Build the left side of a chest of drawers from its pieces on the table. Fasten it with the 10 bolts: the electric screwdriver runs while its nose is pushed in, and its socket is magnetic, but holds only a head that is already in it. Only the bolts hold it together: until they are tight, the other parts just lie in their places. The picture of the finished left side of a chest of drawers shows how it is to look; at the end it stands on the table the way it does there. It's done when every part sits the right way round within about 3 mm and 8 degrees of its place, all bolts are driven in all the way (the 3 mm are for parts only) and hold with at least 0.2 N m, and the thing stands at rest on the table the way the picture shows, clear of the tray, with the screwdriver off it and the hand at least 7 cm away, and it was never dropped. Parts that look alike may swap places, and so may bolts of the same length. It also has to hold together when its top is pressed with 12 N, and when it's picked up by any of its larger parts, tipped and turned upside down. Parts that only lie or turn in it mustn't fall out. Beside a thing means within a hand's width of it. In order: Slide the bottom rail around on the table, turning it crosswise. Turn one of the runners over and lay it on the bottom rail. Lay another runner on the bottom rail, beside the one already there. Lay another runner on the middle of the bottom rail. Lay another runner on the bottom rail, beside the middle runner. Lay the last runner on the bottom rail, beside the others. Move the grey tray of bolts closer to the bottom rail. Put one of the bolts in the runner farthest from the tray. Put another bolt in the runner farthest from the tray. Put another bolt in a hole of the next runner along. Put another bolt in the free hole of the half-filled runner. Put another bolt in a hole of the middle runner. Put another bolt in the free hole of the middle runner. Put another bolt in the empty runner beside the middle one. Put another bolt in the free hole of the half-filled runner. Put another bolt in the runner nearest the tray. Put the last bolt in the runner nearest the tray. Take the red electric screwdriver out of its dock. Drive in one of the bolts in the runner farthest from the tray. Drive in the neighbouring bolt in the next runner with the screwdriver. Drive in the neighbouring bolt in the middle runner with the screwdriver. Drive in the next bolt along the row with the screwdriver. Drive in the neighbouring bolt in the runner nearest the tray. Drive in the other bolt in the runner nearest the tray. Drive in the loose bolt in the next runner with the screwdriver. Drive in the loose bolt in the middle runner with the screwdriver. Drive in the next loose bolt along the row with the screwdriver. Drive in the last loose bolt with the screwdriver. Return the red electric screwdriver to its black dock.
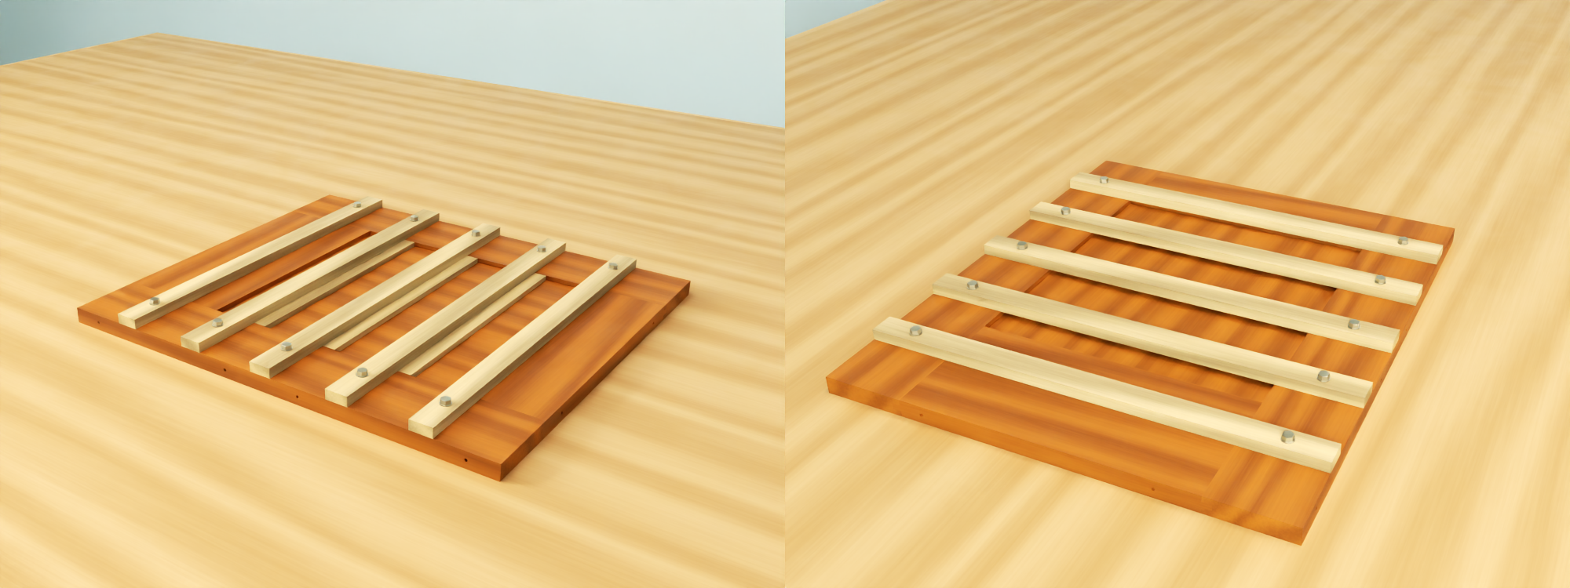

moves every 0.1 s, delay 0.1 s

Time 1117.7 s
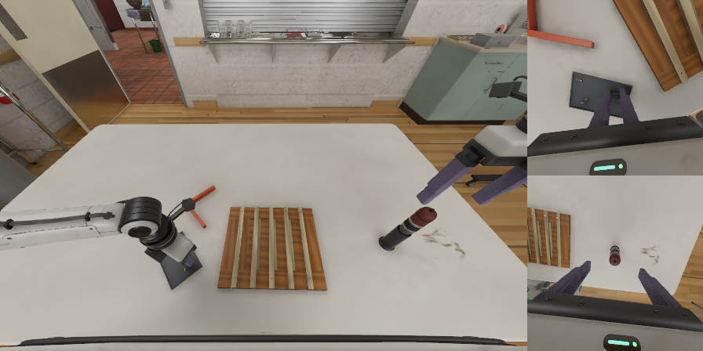C547 R601585307499600502600501499114e633542243 L438647294501600500588499453021e373557268 E500548

L499506500
L500504500
hold
L500501500
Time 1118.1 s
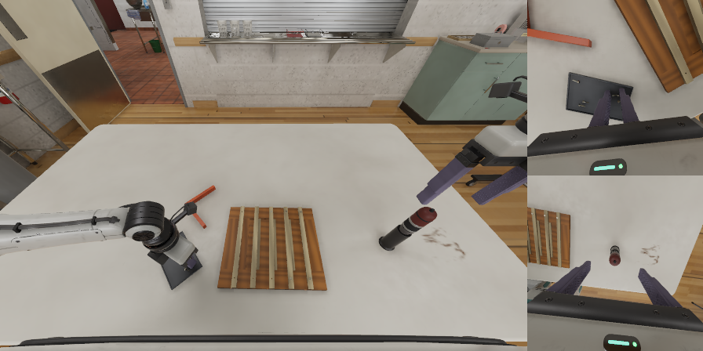C547 R601585307499600502600501499114e633542243 L438650294501600500588499453021e373558268 E500548

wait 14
L500500500500500500492
hold
hold
hold
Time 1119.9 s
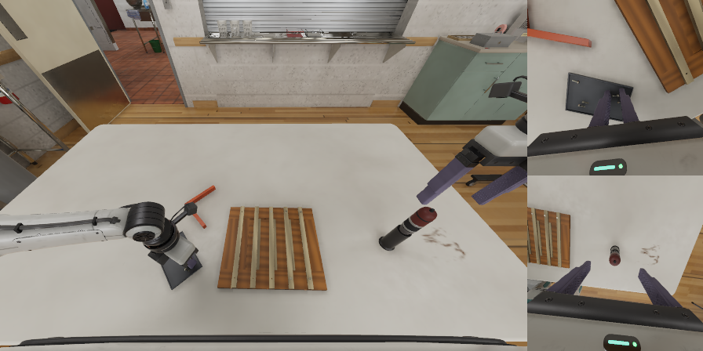C547 R601585307499600502600501499114e633542243 L438650294501600500588499453016e373558268 E500548

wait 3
L500499500
L500497500
L500496501
L498496502
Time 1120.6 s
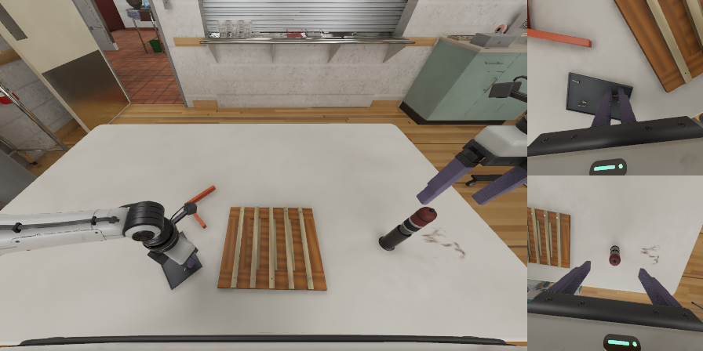C547 R601585307499600502600501499114e633542243 L438649294501600500588499453016e373558268 E500548

L495497504
L493499505
L493501506
L494502505
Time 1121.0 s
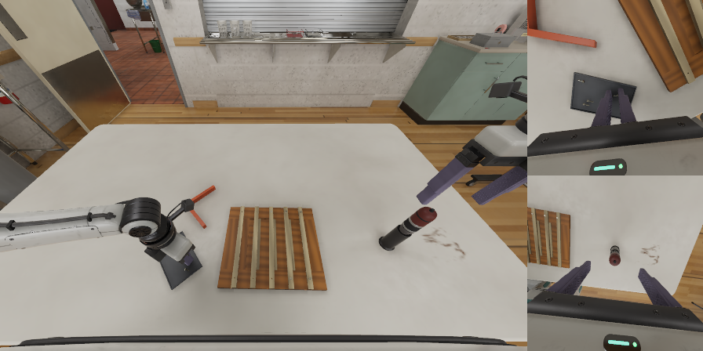C547 R601585307499600502600501499114e633542243 L436649295501600500588499453016e372557267 E500548

L497503503
L498503501
L499503500
hold
